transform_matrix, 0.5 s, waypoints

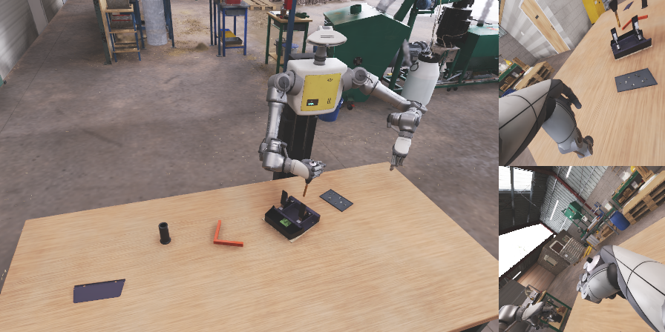R 659 -221 1073, -15 99 -5, 99 15 0, 0, tips 22 61 116, 21 38 77, 6 37 76, -10 33 70. L 597 205 961, -2 -2 -100, -78 62 1, 39, tips 13 -12 131, 16 -88 130, 6 -47 81, -11 -43 72. Base. Camera 1684 -879 1892, -78 24 -58, 27 96 4
right matrix: -0.006 0.989 -0.146 0.659 0.053 0.146 0.988 -0.221 0.999 -0.002 -0.053 1.073; gripper: 0.000; thumb: 0.022 0.061 0.116; index: 0.021 0.038 0.077; middle: 0.006 0.037 0.076; ring: -0.010 0.033 0.070
left matrix: -0.622 -0.783 -0.021 0.597 -0.783 0.622 -0.016 0.205 0.025 0.007 -1.000 0.961; gripper: 0.039; thumb: 0.013 -0.012 0.131; index: 0.016 -0.088 0.130; middle: 0.006 -0.047 0.081; ring: -0.011 -0.043 0.072
base: 0.000 0.000 0.000

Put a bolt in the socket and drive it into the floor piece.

right matrix: -0.007 0.989 -0.146 0.659 0.059 0.146 0.987 -0.221 0.998 -0.001 -0.060 1.073; thumb: 0.023 0.069 0.112; index: 0.022 0.047 0.062; middle: 0.006 0.047 0.063; ring: -0.011 0.044 0.056
left matrix: -0.786 -0.617 -0.042 0.578 -0.616 0.787 -0.032 0.079 0.053 0.000 -0.999 0.896; gripper: 0.016; thumb: 0.016 -0.027 0.122; index: 0.018 -0.069 0.124; middle: 0.007 -0.047 0.081; ring: -0.011 -0.044 0.072
